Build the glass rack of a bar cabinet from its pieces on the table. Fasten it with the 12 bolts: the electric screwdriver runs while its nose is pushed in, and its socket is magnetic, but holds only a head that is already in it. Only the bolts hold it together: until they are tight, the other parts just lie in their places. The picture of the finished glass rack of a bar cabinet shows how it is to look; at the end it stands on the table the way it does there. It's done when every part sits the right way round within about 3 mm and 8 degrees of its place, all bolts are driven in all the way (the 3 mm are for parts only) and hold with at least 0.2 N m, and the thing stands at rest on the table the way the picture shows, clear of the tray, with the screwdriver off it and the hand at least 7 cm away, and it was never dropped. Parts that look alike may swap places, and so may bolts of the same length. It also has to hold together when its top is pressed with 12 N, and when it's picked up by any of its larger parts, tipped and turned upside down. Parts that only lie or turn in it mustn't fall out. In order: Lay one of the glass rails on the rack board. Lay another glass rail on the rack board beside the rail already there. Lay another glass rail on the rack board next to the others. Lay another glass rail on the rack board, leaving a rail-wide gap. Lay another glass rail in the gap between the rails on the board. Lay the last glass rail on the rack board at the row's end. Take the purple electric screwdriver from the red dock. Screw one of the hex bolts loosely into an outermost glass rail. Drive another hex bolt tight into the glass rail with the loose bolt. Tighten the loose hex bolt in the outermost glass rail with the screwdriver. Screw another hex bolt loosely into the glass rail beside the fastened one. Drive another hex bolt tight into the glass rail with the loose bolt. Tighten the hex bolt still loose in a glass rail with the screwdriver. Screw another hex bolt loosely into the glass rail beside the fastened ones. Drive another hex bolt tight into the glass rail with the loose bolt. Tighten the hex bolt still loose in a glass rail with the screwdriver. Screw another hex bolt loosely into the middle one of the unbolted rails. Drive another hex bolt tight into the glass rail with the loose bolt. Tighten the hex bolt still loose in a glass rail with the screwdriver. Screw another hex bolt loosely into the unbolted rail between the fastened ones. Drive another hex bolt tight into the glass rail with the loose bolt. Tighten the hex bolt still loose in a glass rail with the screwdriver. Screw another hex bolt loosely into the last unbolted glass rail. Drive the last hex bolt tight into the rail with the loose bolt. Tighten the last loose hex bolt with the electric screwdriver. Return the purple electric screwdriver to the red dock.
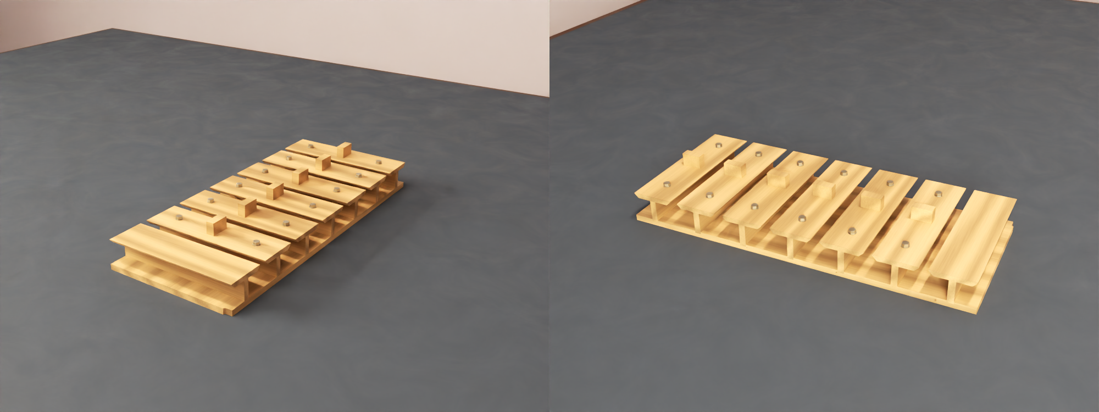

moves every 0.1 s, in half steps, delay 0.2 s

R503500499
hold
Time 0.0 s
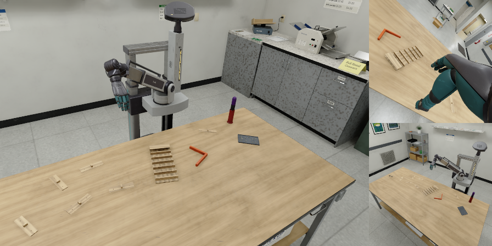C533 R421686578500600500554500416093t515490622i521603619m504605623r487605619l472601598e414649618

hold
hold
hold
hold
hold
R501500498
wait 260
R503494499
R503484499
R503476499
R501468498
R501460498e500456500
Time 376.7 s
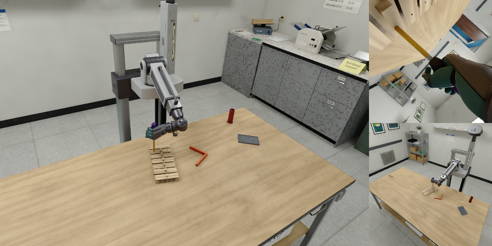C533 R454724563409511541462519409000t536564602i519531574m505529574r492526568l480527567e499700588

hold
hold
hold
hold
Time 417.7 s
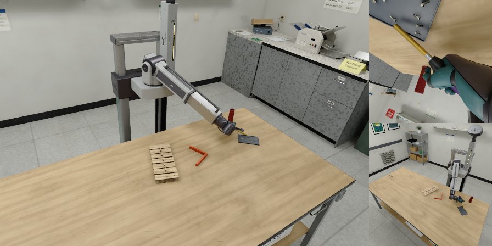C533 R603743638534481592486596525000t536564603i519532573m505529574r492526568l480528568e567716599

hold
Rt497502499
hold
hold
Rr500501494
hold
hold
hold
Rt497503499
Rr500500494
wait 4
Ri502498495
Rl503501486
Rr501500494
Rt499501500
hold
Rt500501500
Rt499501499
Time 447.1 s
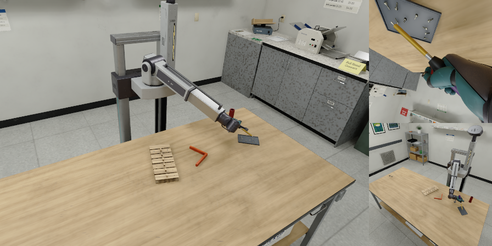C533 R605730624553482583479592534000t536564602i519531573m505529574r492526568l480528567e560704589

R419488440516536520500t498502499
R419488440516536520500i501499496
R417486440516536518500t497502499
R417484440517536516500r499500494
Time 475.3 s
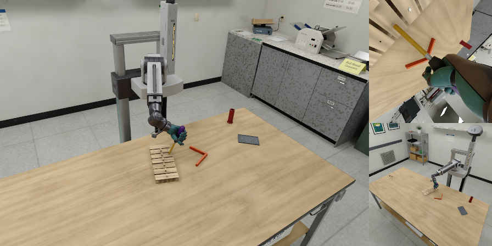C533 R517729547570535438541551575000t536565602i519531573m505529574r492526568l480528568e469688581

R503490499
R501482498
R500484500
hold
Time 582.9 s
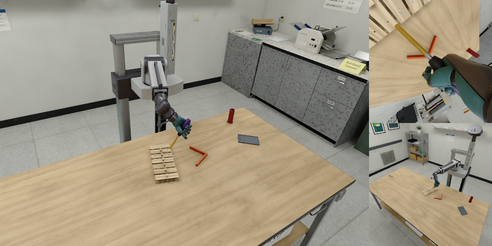C533 R523715547574534441519573566000t536566602i519532573m505529574r491526568l480528568e478672584

R535498521473458523500i501499495
R535496519473458523500
R536498517475458524500
R537498515475458524500
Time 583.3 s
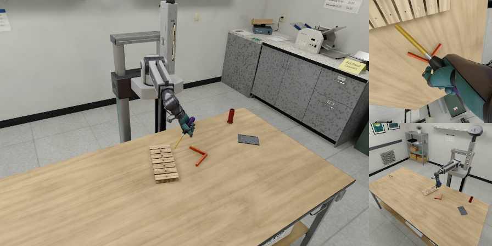C533 R532714553584537459485586548000t536566602i519532574m505529574r491526568l480528568e488668586

R538498513475456524500r501499493
R538496513477456523500
R540496514477456523500
R539496516477456525500t498501500
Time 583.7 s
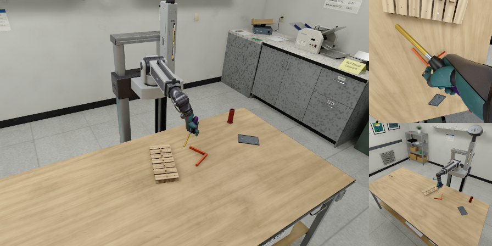C533 R540714557586546480458588521000t536566602i519532574m505529574r492526568l480528568e499665587

R539496516477454525500r500500494
R540496514479454524500
R541496515479456524500l501501487
R541494515479456524500
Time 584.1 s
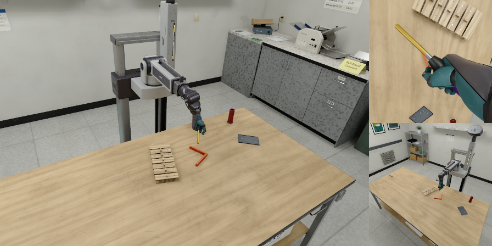C533 R549714562580560501441580487000t536565602i519532574m505529574r492526568l480528568e512662589

R541494517479454524500
R542496518481454525500l502501486
R542498518483454525500t498502499
R544496518483454525500
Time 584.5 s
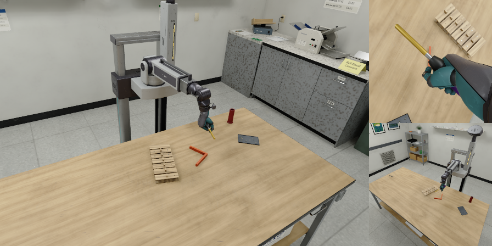C533 R558714566565575516438564454000t536565602i519532574m505529574r492526568l480528568e525659593

R544496518483454525500r499501494
R544496518482454527500i502499495
R544494518482456527500
R544496520484456528500
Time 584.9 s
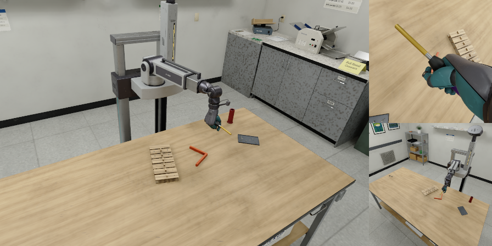C533 R567714571540588524449544426000t536565602i519532574m505529574r491526568l480528568e540658599

R544498520486456529500l503501486
R544498520485456531500
R545498521485456531500i501499495r500500494
R545498523485456531500t498502498
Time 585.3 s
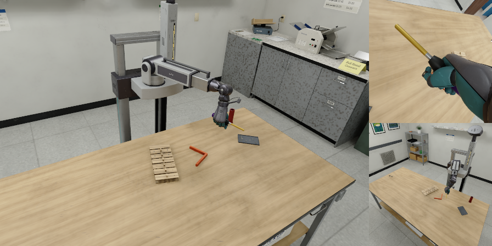C533 R575714576511597522470524408000t536565602i519532574m505529574r491526568l480528568e555659606

R547500524487458531500
R547500524486460533500l502500485
R545500523485460535500t499502499
R545500523485460535500
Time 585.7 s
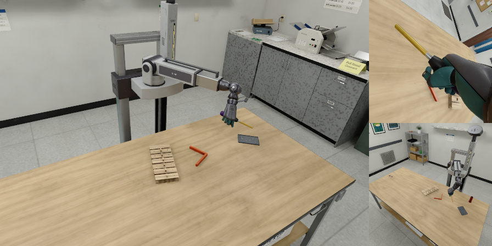C533 R585714581480598510498510401000t536565601i519532574m505529574r491526568l480528567e570661615

R547500524487460536500
R546502525487462538500
R546504525487464538500i500499495r501500494
R546502525486466540500
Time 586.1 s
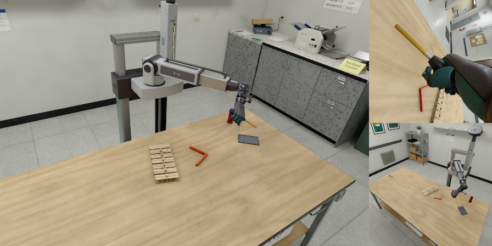C533 R594714586453588490526503404000t536565601i519531574m505529574r491526568l480527567e584666626

R546502525485466541500t498502500
R546504525485468541500
R543504527485470541500
R541504526484470543500
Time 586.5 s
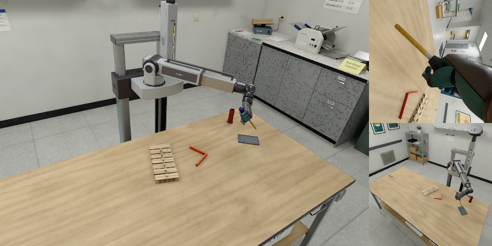C533 R604714591433566466549505413000t536565602i519532573m505529574r492526568l480527567e597674637

R544506525484472543500
R544512525485474546500r500501494
R542522524483478545500
R537540522483480541500
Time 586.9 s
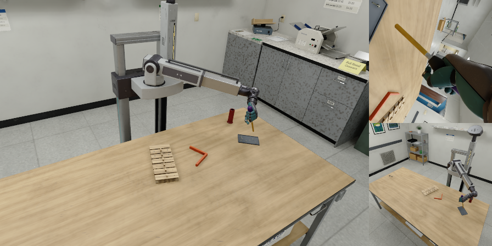C533 R613715596425535444564515424000t536565602i519532573m505529574r492526568l480527567e608685648

R528550516489486532500r499500494
R516550509495492517500l503501485
R504538502
R499518497i501498495
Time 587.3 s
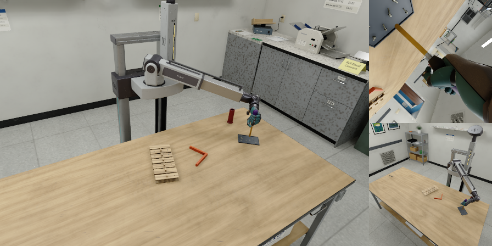C533 R620724600426511433567524429000t536565602i519532573m505529574r491526568l480528567e614702655

R499504497501500498500t498503498
hold
hold
Ri501499495
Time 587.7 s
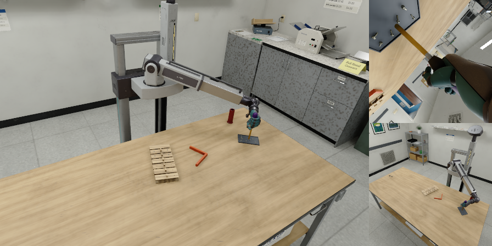C533 R620726600426510433567524430000t536565601i519531574m505529574r491526568l480528567e614704655

Rl502501486
Rr500500495
hold
hold
hold
Rt498502499
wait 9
Ri501500495
hold
hold
hold
hold
hold
Ri501499495r501501495
hold
hold
hold
Rr500500495
hold
Rr499500495
hold
hold
R498500499
R500504500t499502499
R500508500
R501508498i501498495
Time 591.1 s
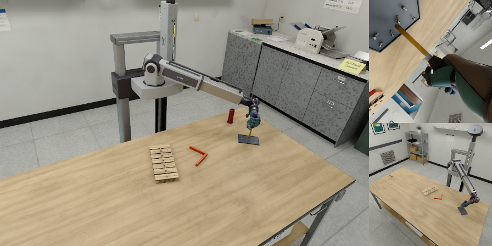C533 R620727600426510433567524430000t536565601i519532573m505529574r492526568l480528567e614705655

R505506493
R506502490
R507500488
R506496490
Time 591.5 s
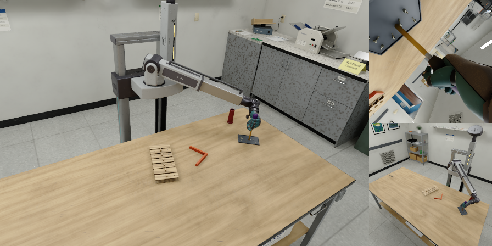C533 R621728599426510433567523430000t536565601i519531573m505529574r492526568l480528567e616706655

R505492493
R501484498
R498478499
R498486499501498498500i501499495
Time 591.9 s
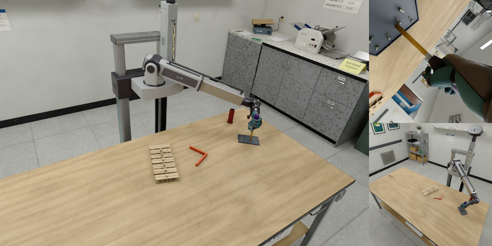C533 R622727598426510433567524430000t536565601i519531574m505529574r492526568l480528567e617705654

hold
hold
hold
R499498497
hold
